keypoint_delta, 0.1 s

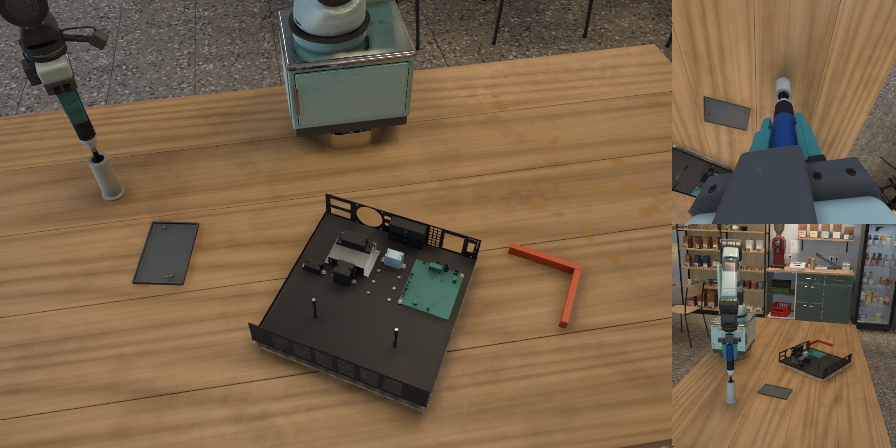R -492 670 846, 1 100 1, -42 0 91, 32. Camera 892, -2 76 64, 100 2 0

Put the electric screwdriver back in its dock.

R500520500487500528513500472
